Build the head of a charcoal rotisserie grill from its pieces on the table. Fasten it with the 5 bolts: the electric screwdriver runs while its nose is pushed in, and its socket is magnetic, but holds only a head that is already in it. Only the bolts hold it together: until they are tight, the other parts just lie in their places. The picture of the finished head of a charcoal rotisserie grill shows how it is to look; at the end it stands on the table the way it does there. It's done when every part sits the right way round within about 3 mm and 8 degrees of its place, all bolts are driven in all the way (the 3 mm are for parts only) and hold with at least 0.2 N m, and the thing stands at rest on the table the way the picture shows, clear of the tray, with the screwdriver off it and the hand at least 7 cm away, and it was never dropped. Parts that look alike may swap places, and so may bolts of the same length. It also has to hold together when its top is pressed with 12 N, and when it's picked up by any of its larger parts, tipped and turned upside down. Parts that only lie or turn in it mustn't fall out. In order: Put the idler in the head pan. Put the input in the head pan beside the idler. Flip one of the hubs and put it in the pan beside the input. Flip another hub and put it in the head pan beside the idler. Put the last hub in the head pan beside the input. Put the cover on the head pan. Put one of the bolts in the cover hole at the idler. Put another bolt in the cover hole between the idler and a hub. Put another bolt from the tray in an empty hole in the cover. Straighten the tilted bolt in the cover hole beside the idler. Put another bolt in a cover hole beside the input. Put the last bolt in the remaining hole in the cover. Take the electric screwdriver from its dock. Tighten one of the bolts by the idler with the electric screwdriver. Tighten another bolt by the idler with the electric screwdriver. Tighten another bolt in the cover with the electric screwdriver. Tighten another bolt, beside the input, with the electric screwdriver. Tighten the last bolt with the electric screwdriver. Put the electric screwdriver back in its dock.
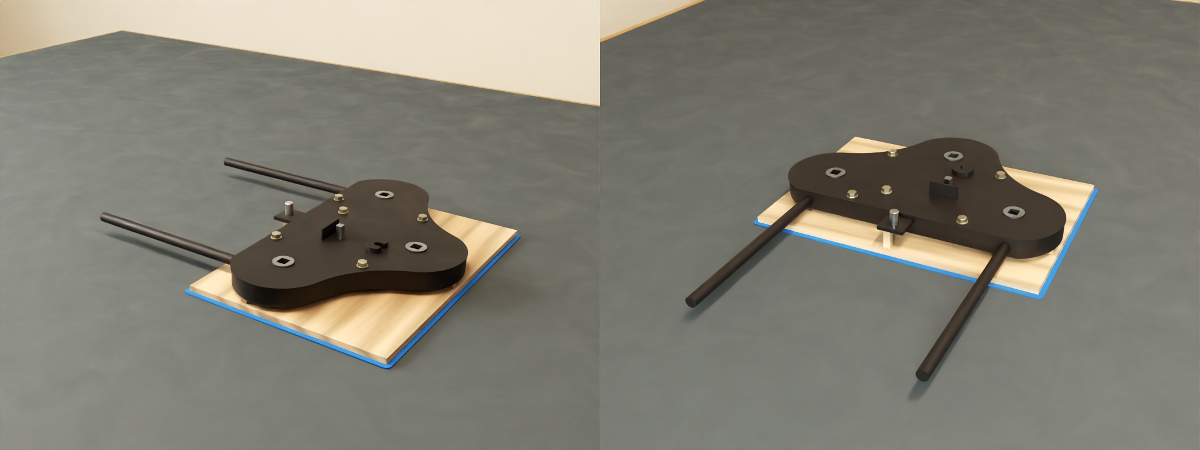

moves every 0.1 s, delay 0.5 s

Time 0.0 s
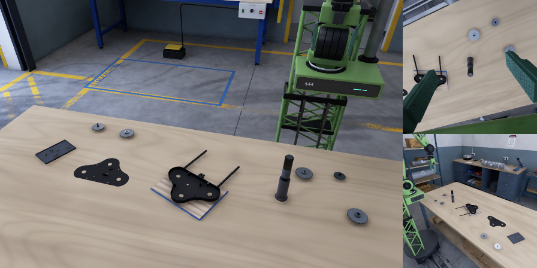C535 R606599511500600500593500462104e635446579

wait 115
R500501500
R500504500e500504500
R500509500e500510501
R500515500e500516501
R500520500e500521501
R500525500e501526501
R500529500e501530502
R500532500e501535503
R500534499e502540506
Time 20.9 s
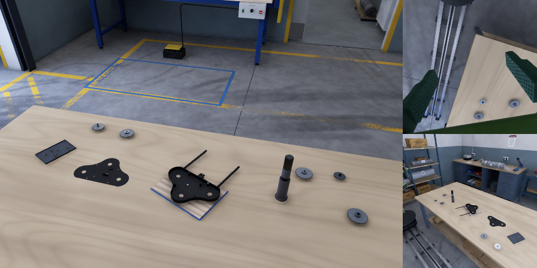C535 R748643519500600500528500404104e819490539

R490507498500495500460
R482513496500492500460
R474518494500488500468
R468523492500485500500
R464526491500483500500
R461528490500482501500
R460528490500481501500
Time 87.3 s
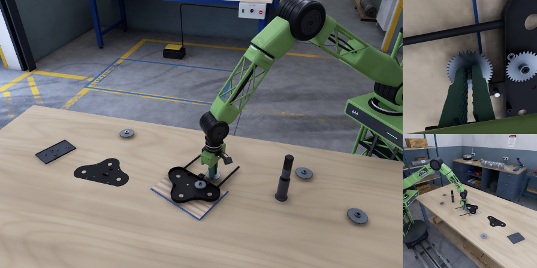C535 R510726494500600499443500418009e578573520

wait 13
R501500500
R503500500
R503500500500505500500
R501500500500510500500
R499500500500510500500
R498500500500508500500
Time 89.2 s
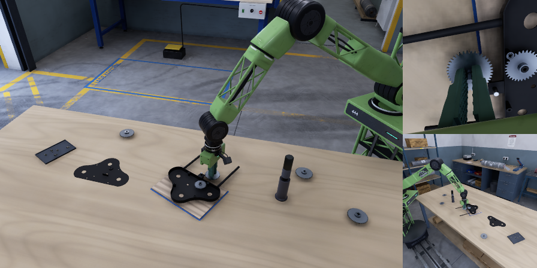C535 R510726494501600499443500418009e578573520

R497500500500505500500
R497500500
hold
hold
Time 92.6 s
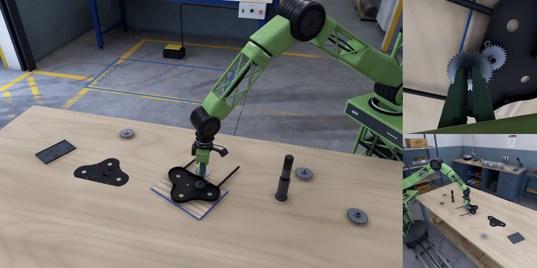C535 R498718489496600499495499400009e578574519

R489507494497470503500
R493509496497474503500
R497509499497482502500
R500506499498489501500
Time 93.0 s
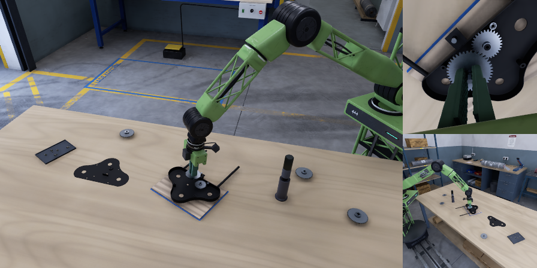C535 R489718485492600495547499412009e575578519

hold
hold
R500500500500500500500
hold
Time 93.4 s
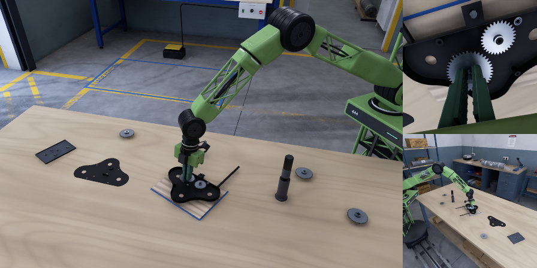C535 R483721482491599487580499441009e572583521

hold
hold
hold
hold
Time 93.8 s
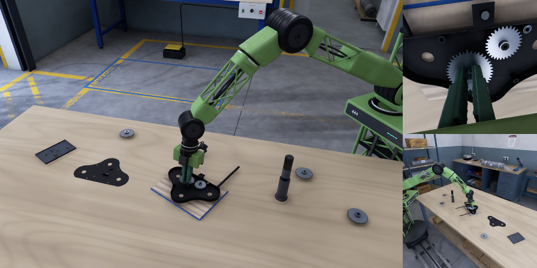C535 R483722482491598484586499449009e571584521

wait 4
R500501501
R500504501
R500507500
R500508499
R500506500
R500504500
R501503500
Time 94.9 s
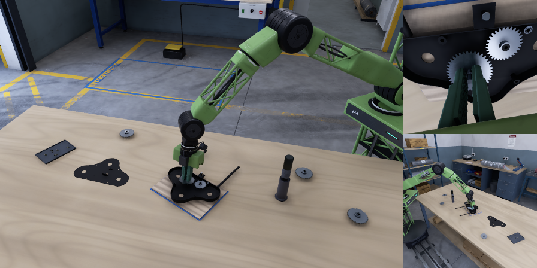C535 R483723482491598484586499449009e571584521

R503502499
hold
R502502500
R501502501500500499500
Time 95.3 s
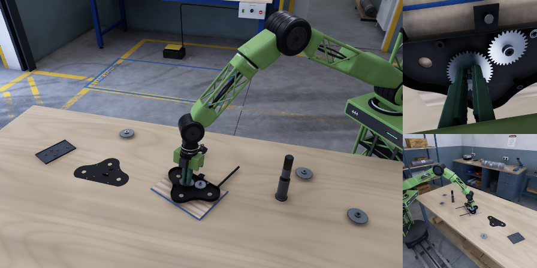C535 R483726482492598484586499449009e570587521

R501502502
R501502502500500499500
R501503502
R501502501502500498500
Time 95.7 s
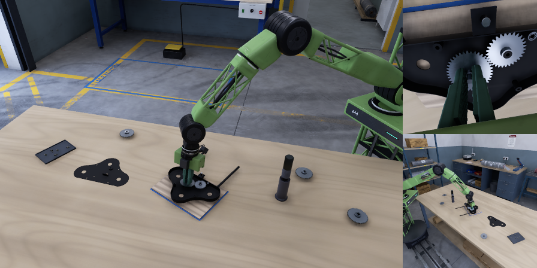C535 R484726482491598484586499449009e570586521

R501502501505500497500
R501502501506500497500
R501502501506500498500
R501502500506500498500
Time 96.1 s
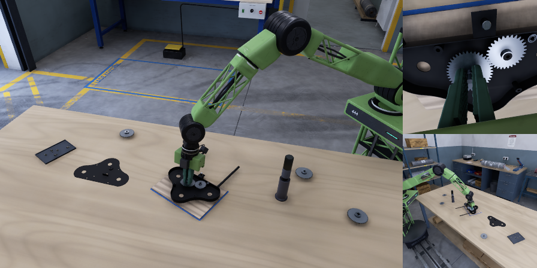C535 R484727482492598483586498449009e570586521

R501502500506500497500
R500502500505500497500
R500502500503500498500
R500502499502500499500
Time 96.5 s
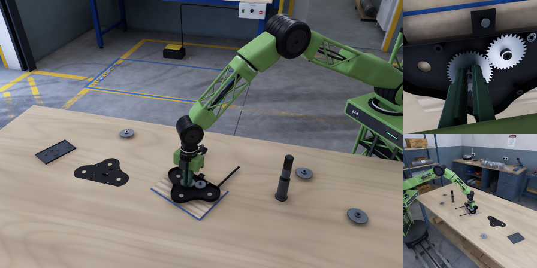C535 R484727483496599490586499449009e570588519

hold
hold
hold
hold
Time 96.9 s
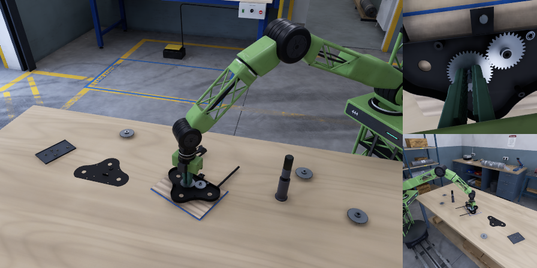C535 R484727483500600499586499449009e569592516

hold
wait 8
R500502499500500500515
R500502499500500500507
R500502499
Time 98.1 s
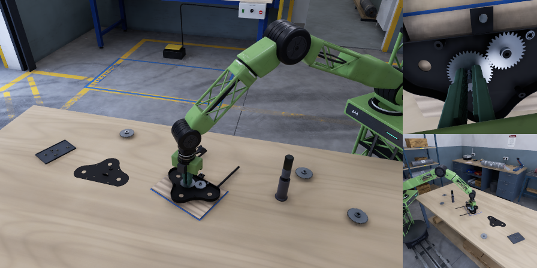C535 R484727483500600500586500449009e569592515

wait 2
R500501500
R500499500
R500495500
R500488500
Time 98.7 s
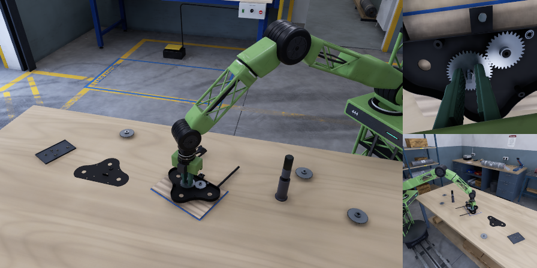C535 R484727482500600500586500449016e569592515

R500482500
R500478500500500500534
R499478500
R499481500
R500487500
R500492500
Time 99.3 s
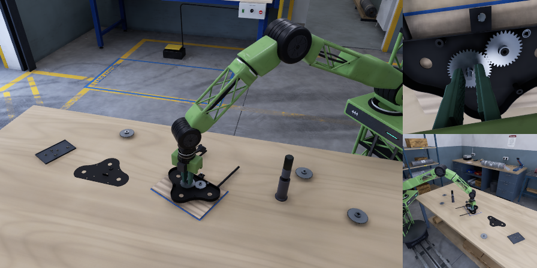C535 R484724482500600500586500449016e570590516

R500496500
hold
hold
hold
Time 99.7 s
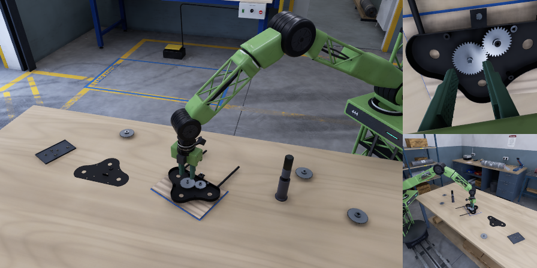C535 R484715483500600500586500449044e572585517

hold
hold
hold
hold
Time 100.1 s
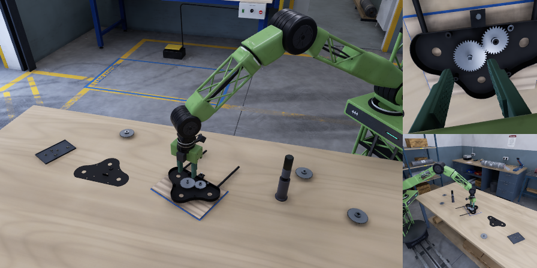C535 R484713483500600500586500449050e573584517

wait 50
B501499500
B506494498
B514488496
B523482495
B530475493
B536469491
B542466490
B547463489
B550461488
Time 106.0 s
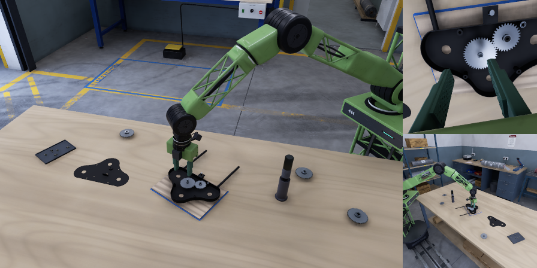C535 R478713486500600500585500448050e569584519

B552460487
B552460488
B552461488
R500500499 B551463488
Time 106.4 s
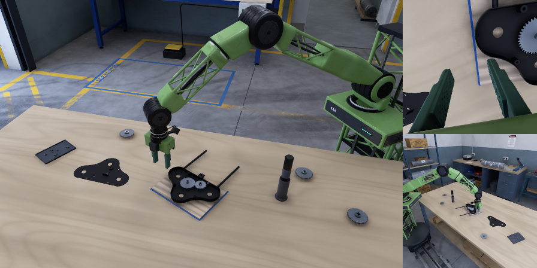C535 R451713500500600500584500445050e541584531

B548465489
B544469490
B539474491
B532478493
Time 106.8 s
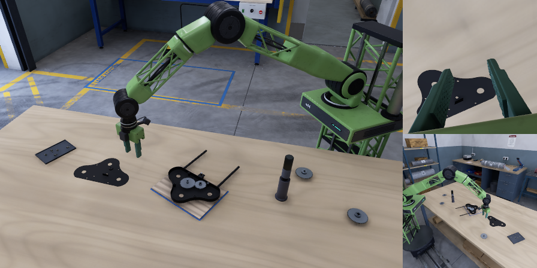C535 R424713516500600500582500443050e518584542

B524484495
B516490496
B507495498
hold
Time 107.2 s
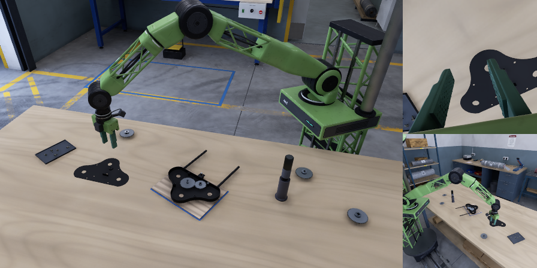C535 R394713532500600500580500440050e486584557

hold
hold
hold
hold
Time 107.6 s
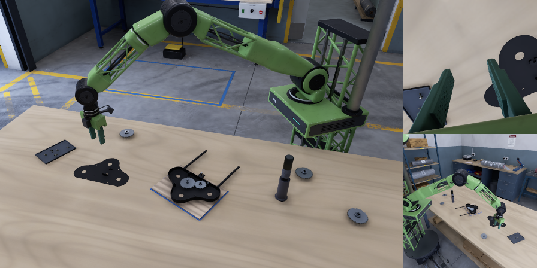C535 R384713538501600500579500439050e477584561

hold
hold
hold
hold
hold
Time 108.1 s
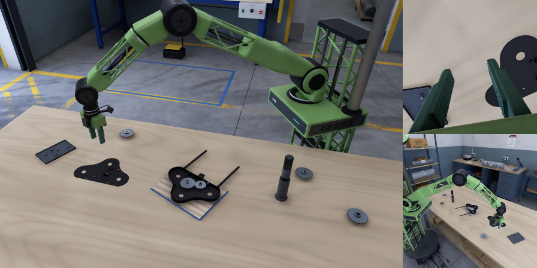C535 R385713538500600500579500439050e477584561

hold
R501500501
R503501504
R506501509
R511502516
R516503523500499500500
R522504531
R526504536500499500500
R528504538500498500500
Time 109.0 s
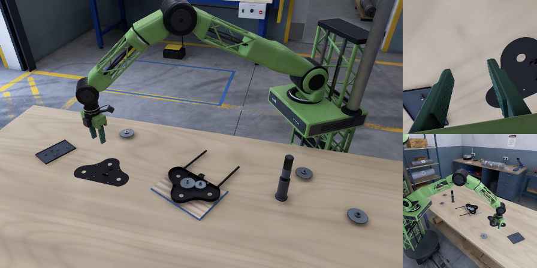C535 R386713540500600500579500439050e477582562

R527506538
R524508535
R520510529500499499500
R514511521
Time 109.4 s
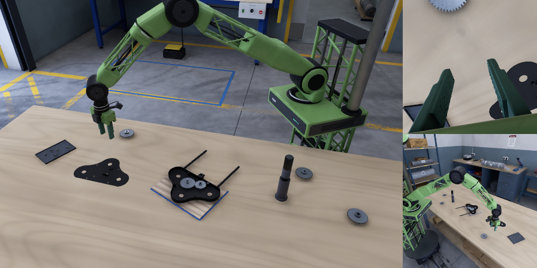C535 R394715550500600500580500439050e479577567

R509511513500499500500
R505509506
R502506503
hold
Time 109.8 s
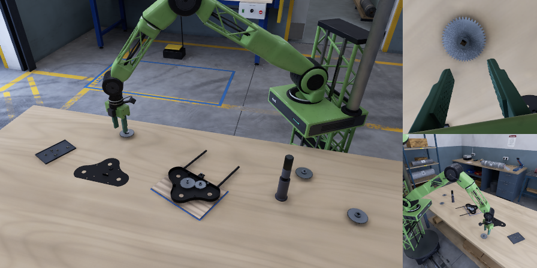C535 R406719567500600500581500441050e482569578

hold
hold
hold
hold
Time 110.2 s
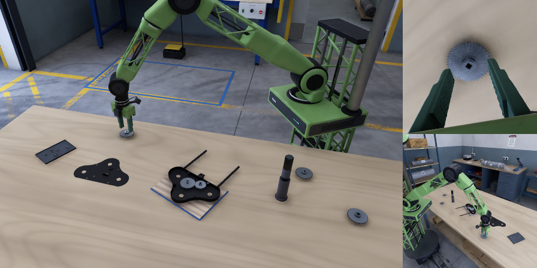C535 R409722571500600500582500442050e481569581

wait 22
R500500500500500500532
R500500500497499501500
R500500500494498503500
R500500500492497505500
R499501498490497507500
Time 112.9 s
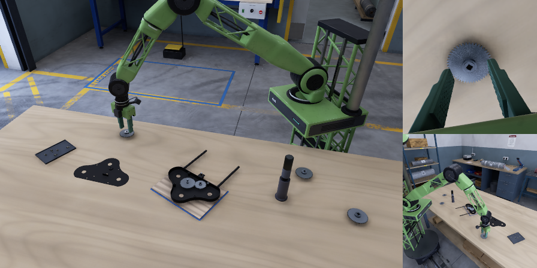C535 R408723571500600500581500442050e481570580

R499501499488497507500
R500501500488497507500
R499502499489497507500
R498504499490497506500
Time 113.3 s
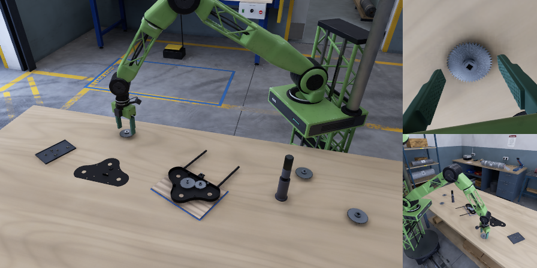C535 R408723571498600495582499443082e482569582

R499506500492498505500
R499508499495499503500
R500508499
R500507500
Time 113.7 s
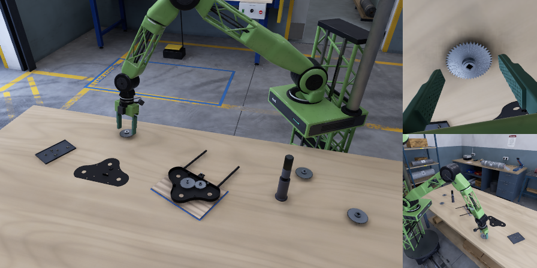C535 R408723571488597479585499447082e482567589

R500504500
R500502500
hold
R500501500500500500485
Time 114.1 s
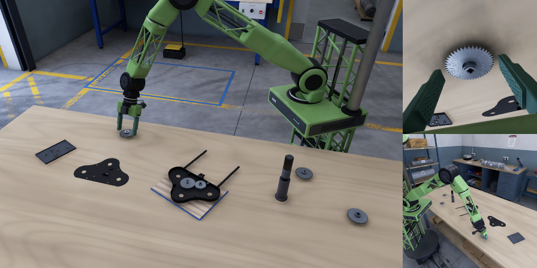C535 R408726570482593468587500450082e480569593

hold
hold
hold
hold
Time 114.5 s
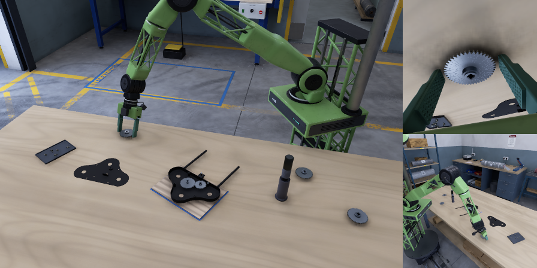C535 R408727570482593468587500450082e480570593

hold
hold
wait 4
R500499500
R500496501
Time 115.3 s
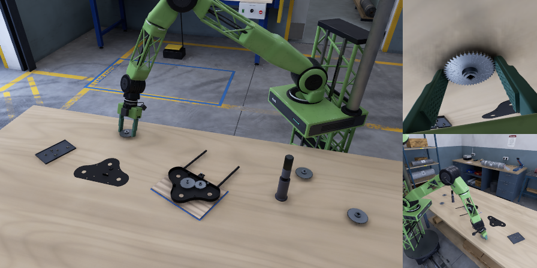C535 R408728570482593468587500450070e480570593

R501493502501500499500
R502492503505500497500
R502492503509500495500
R502492503510500495500
R502493503510500494500
R502495503511500494500
R502495504513500493500
